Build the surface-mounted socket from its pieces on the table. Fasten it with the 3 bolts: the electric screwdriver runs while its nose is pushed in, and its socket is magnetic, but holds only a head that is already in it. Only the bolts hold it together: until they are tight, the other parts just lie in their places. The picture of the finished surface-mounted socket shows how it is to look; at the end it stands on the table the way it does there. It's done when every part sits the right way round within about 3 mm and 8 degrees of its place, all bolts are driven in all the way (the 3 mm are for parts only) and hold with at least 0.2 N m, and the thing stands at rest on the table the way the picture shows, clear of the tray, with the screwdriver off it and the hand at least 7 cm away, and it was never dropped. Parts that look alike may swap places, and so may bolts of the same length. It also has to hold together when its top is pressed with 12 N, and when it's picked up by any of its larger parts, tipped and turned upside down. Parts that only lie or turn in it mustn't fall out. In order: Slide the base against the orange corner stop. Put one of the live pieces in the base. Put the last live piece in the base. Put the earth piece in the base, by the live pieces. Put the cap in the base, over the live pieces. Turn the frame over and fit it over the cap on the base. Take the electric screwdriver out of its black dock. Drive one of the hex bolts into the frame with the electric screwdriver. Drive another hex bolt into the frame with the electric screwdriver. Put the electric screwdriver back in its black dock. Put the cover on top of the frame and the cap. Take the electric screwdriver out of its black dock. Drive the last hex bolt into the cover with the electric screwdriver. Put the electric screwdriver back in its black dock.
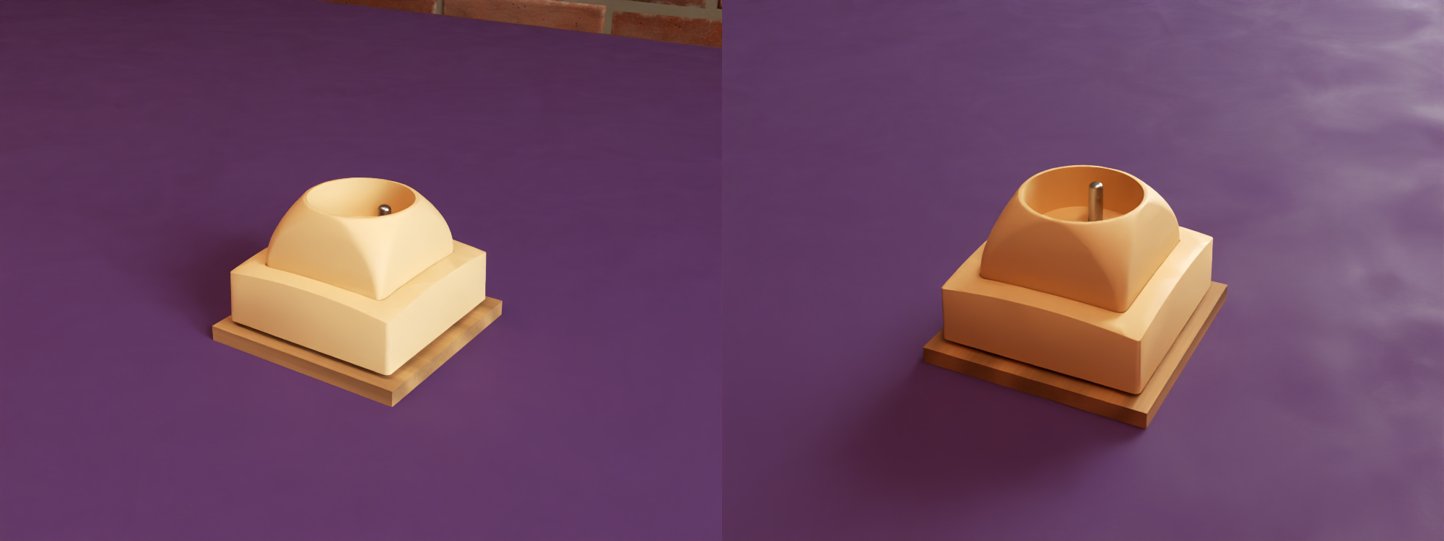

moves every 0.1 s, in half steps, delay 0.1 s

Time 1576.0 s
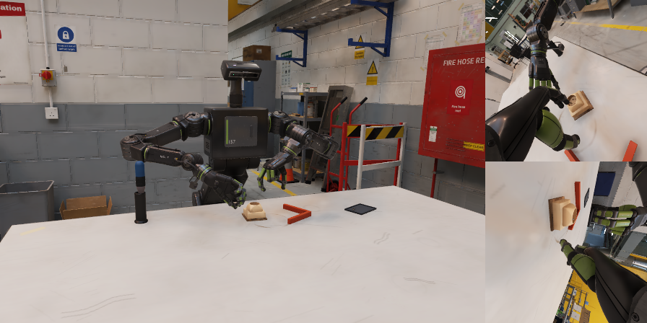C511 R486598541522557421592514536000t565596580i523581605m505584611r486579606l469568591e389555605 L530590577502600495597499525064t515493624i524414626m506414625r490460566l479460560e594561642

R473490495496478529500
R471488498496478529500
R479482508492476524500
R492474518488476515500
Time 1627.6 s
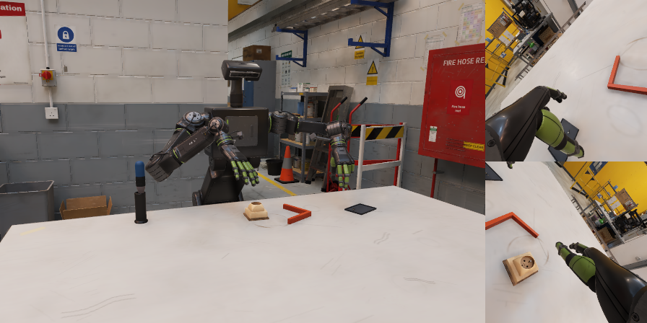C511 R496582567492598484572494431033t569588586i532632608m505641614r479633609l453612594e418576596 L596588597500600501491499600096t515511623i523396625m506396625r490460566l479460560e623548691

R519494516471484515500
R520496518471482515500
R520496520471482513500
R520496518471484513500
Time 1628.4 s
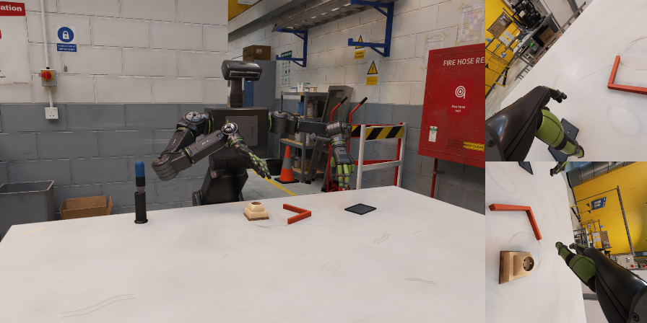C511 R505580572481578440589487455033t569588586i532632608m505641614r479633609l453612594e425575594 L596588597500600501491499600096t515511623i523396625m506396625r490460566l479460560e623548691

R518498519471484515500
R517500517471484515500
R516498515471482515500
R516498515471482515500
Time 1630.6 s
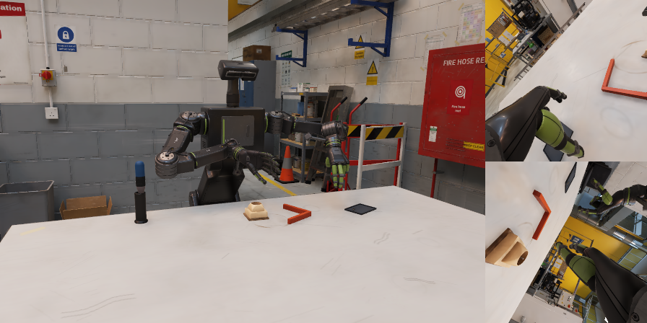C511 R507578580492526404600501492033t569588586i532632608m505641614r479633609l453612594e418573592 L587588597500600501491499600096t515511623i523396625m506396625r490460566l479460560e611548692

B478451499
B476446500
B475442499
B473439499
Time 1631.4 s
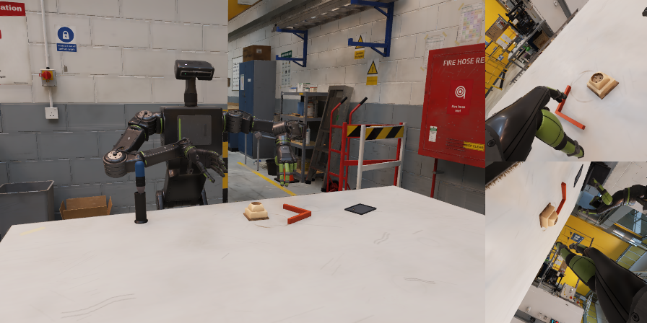C511 R452578583492526404600500492033t569588586i532632608m505641614r479633609l453612594e363573596 L532588600500600501491499600096t515511623i523396625m506396625r490460566l479460560e556548695

R498498501 B474442500
B476446500
B479451499
B481457499
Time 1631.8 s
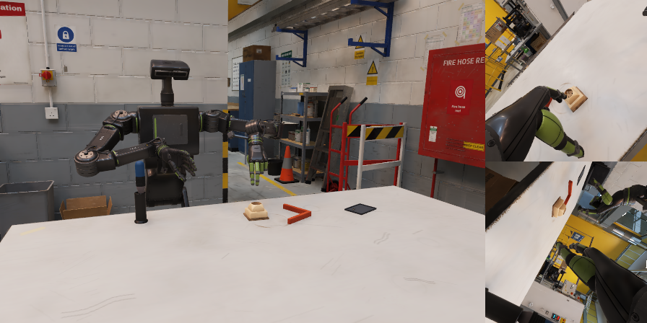C511 R425577585492526404600500492033t569588586i532632608m505641614r479633609l453612594e337573598 L505588602500600501491499600096t515511623i523396625m506396625r490460566l479460560e530548696

B484464500
B488472500
B492481499
B495490500
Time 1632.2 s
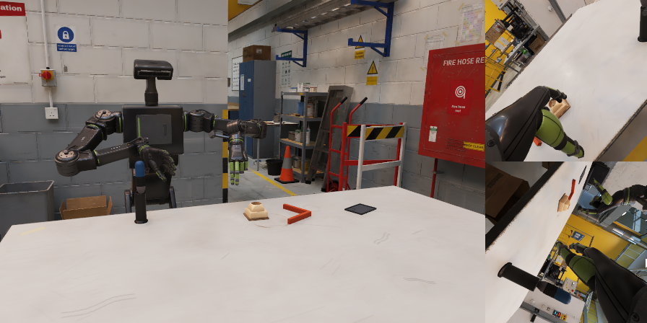C511 R409577586492526404600500492033t569588586i532632608m505641614r479633609l453612594e323573599 L489588603501600501491500600096t515511623i523396625m506396625r490460566l479460560e516548697

hold
hold
hold
hold
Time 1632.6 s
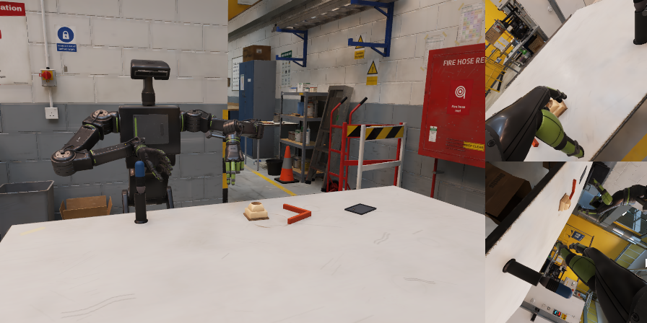C511 R408578587492526404600500492033t569588586i532632608m505641614r479633609l453612594e323573599 L488588603500600501491499600096t515511623i523396625m506396625r490460566l479460560e516548697

hold
hold
hold
hold
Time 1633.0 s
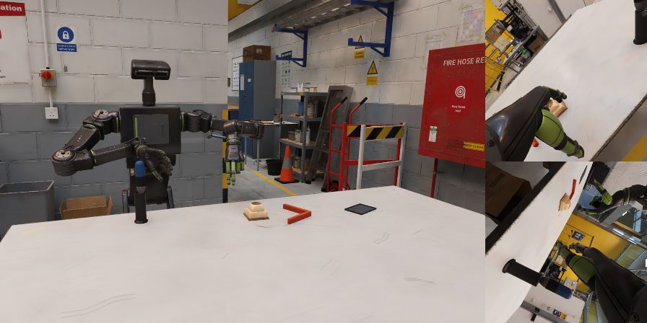C511 R408578587492526404600500491033t569588586i532632608m505641614r479633609l453612594e323573599 L488588603500600501491499600096t515511623i523396625m506396625r490460566l479460560e516548697

hold
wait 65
R497500497
R494502485
R489506466
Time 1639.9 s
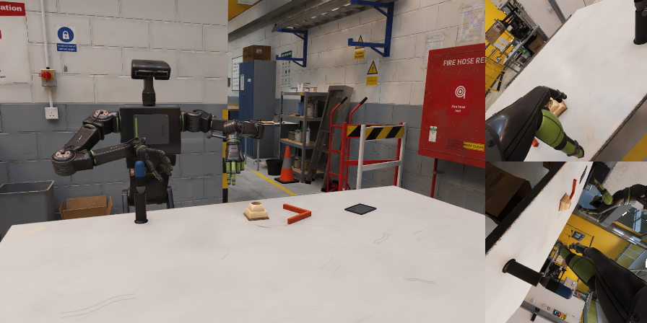C511 R408578585492526404600500492033t569588586i532632608m505641614r479633609l453612594e321572599 L488588603500600501491499600096t515511623i523396625m506396625r490460566l479460560e516548697

R486510439
R482514422
R481516415
R480518418e459478505
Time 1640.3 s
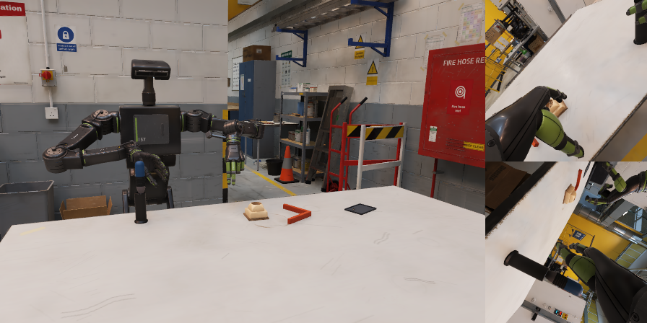C511 R405581569491526404600500491033t569588586i532632608m505641614r479633609l453612594e312569600 L488588603500600501491499600096t515511623i523396625m506396625r490460566l479460560e516548697

R484516427
R485512437
R489510448
R491508459
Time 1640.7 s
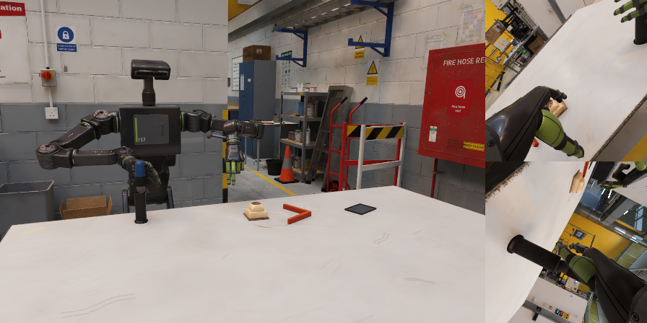C511 R402585555491526404600500491033t569588586i532632608m505641614r479633609l453612594e307566601 L488588603500600501491499600096t515511623i523396625m506396625r490460566l479460560e516548697

R492508467
R493506475
R493502481
R492502484t500497503
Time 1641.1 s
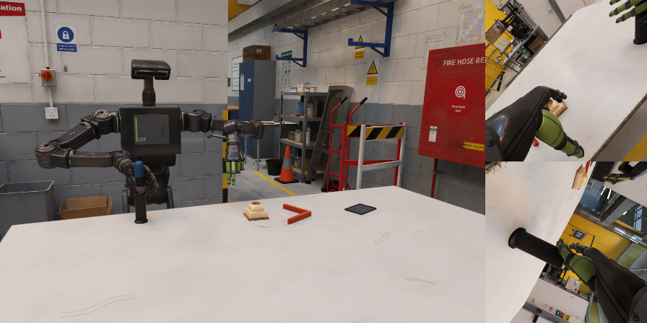C511 R402586551493527404600500493031t569590583i532632608m505641614r479633609l453612594e306566601 L488588603500600500491500600096t515511623i523396625m506396625r490460566l479460560e516548697

R493500486
Rt500496505
hold
Rt500496506
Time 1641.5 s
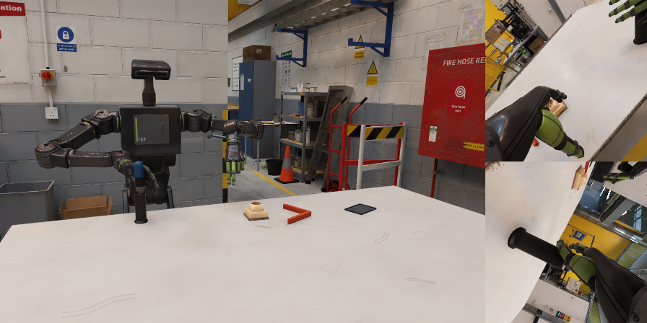C511 R402586550493528404600500493031t569590583i532632608m505641614r479633609l453612594e306566601 L488588603500600500491500600096t515511623i523396625m506396625r490460566l479460560e516548697

Rt500498503
Rt499499502i498492504m500497502
Rt500499500i494474507m500482508r502490505l502497502
Rt498502498i492458501m500460506r505471508l507484506
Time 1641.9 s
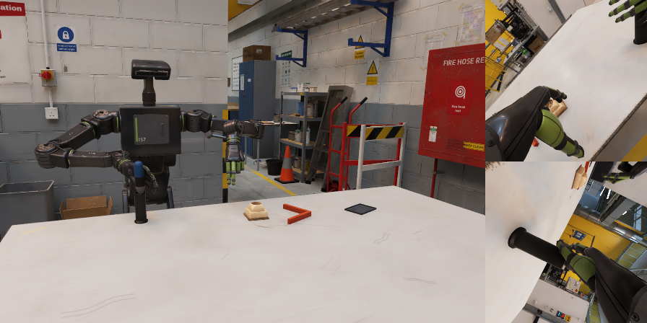C511 R402586550493528404600500493022t569591582i530621613m505635617r479631610l454611595e306566601 L488588603500600500491500600096t515511623i523396625m506396625r490460566l479460560e516548697

Rt496504498i493462494m500452496r507455501l510468504
Rt497502500m500464489r505459492l511465496
Rt496502501r503477491l507476493
Rt495502502i500496497l504489494
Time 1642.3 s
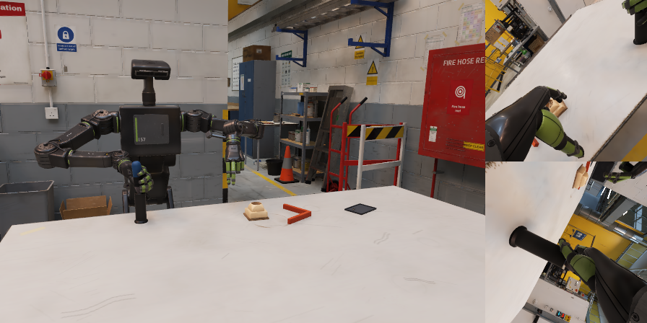C511 R402586550493527404600500493000t568594579i523584607m505586611r486581608l466574595e305566601 L488588603500600500492500600096t515511623i523396625m506396625r490460566l479460560e515548697

Rt495502502r500497498
Rt496501501i500491495m500492497r500491495l502495496
R493498494498502501500t498500501i499479484m500477484r501477482l501493494
Ri500494496m500493496r501493495l501493494
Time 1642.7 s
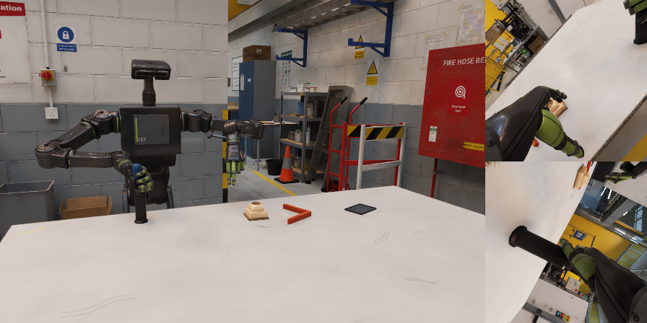C511 R402586549493527404600501493000t564597578i523575602m505575606r487569601l469568590e306566601 L488588603500600501491499600096t515511623i523396625m506396625r490460566l479460560e516548697

R492498496499502503500i500495497m500495497r500496497
R491498499501502504500i500495496m500495496r500496497l501496498
R493498498502500506500i500493496m500493495r500495496l501496497
R493498498501500508500i500493495m500494495r500495496l500496497
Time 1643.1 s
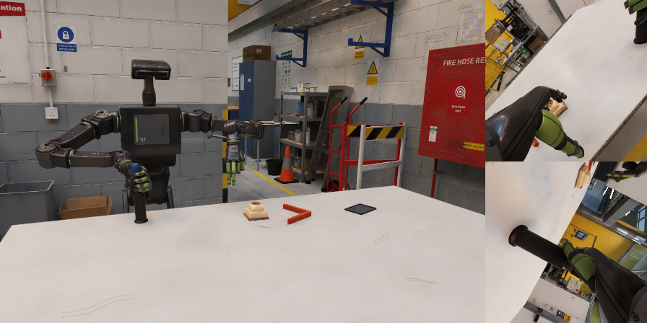C511 R402586549491528404600503492000t565597578i522569599m505565599r488561594l470562586e307565600 L488588603500600501491499600096t515511623i523396625m506396625r490460566l479460560e516548697

R492498496501500508500i500494495m500495495r500496496l500496497
R492498496500500506500
R494498496500500504500m500496496
R494498496m500496496r500497497l500498499
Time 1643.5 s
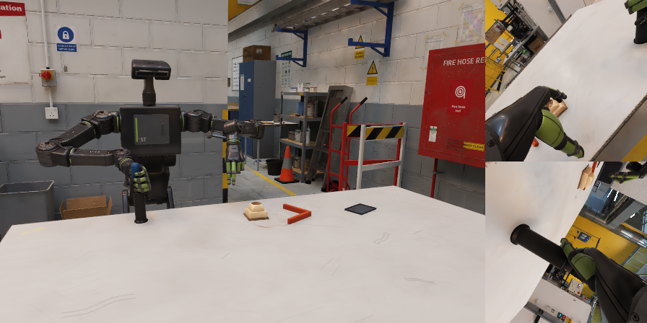C511 R403586549490528405599507492000t565597577i522567598m505561595r487557590l470558583e308564599 L488588603500600501491499600096t515511623i523396625m506396625r490460566l479460560e516548697

R496498495499500503500
R498496494r501497497l500498499
R498496494i500496497m499497496r501498497l501499499
R498496494i500496497m499497496r500498497l501499499
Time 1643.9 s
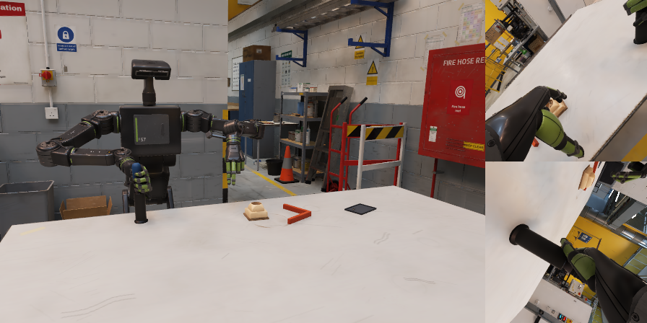C511 R404586548490529405599508492000t566597577i522566598m505559594r488555588l470556582e309564599 L488588603500600501491499600096t515511623i523396625m506396625r490460566l479460560e516548697

R498494494i500496497m500497496r500498497l501499499
R498494494i500496497m500497496r500498497l500498499
R498494494i500496496m500497496r500498497
R500494494i500496496m500497496r500498497l500498499
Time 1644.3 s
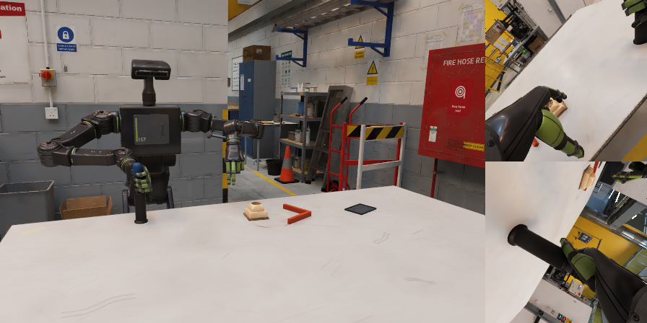C511 R404586548490528405599508492000t566596577i522563597m504557593r488552587l470554581e310564599 L488588603500600501491500600096t515511623i523396625m506396625r490460566l479460560e515548697

R499494492i500496496r500498497l500499499
R499492492i500496497m501497496r500498496l500499498
Ri500496497m500497496l500499498
R498492494i500496497m500497496r500498497
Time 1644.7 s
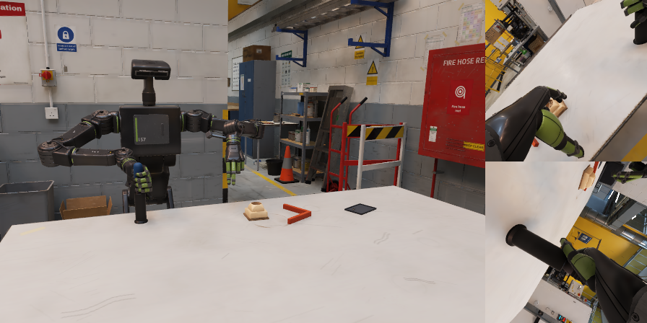C511 R405586547490528405599508493000t566596577i522560596m505554592r488550586l470553580e310564598 L488588603500600501491499600096t515511623i523396625m506396625r490460566l479460560e515548697

R496492495500502500500i500496496m500497496r500498497l500499498
Rr500498496
Ri500496496m500497495l500499498
Rr500498496
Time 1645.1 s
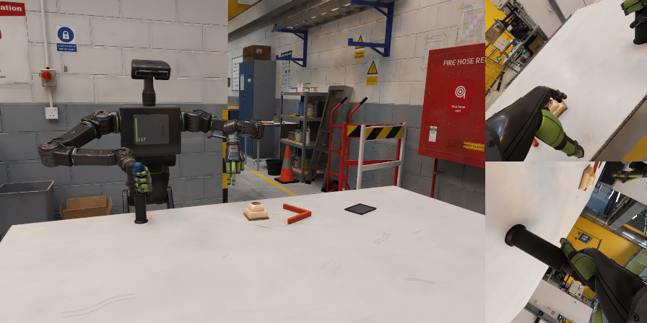C511 R405586547490529405599508492000t566596577i522558595m505552591r488548585l470552579e311564598 L488588603500600501491499600096t515511623i523396625m506396625r490460566l479460560e516548697

hold
Ri500496496m500497495r500498496l501499498
hold
Rr500498496
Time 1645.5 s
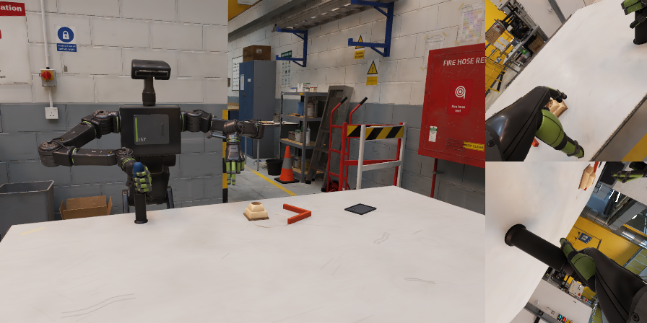C511 R405586547490528405599508492000t567596577i521556595m505550590r488547584l471551578e311564598 L488588603500600501491499600096t515511623i523396625m506396625r490460566l479460560e516548697

Ri500496496m500498495l500499498
Rm500498495r500498496
Rm500498495
Rm500498495l500499498
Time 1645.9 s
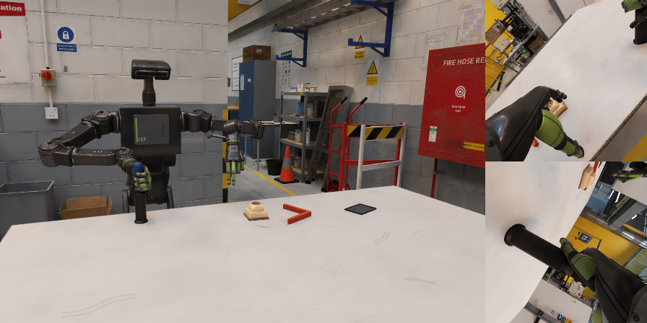C511 R405586547490528405599508492000t567596577i521555594m505549589r488545583l471550577e311564598 L488588603500600501491499600096t515511623i523396625m506396625r490460566l479460560e516548697

R494488496i501497496r500498496
R494482496m500498494
R495472493i501497496r500499495l500499498e500480494
R496464495i501497496m500498495r500499495
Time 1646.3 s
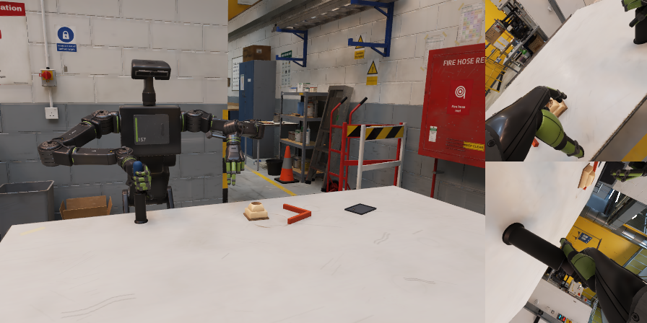C511 R405584546490528405599508492000t565597578i522553591m505547587r488544581l471550577e311562598 L488588603500600501491499600096t515511623i523396625m506396625r490460566l479460560e516548697

R497458499i500497496m500498495r500499496
R499452503i500497496l500499498
R500440504i500497496m500498495r500499496
R500432504i500497496r500499496
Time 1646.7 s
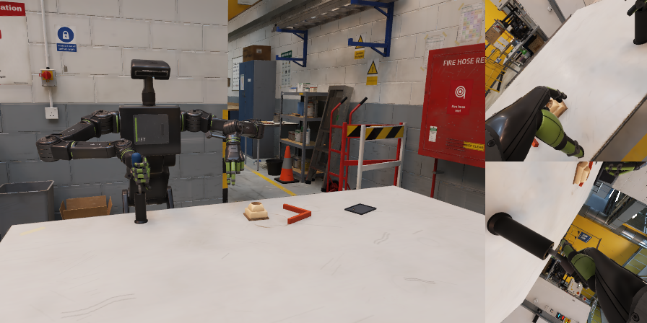C511 R405574546490528405599508492000t564596579i522551590m505546585r489543580l471549576e311557596 L488588603500600501492499600096t515511623i523396625m506396625r490460566l479460560e516548697

R499426503m500498495r500499496l500499498
R499422503i500497496r500499496e503454490
R497426503m500498495r500499496
R496436501i500497496r500499496l500499498
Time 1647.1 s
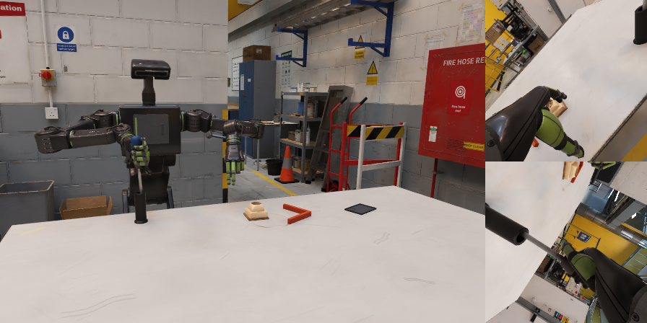C511 R405559546490528405599508492000t564596579i522550589m505544585r489541580l471548576e311548594 L488588603500600501491499600096t515511623i523396625m506396625r490460566l479460560e516547697

R496454501r500499496
R499468503m500498495
R499484503i500497495r500499496l500499498
Rm500499494
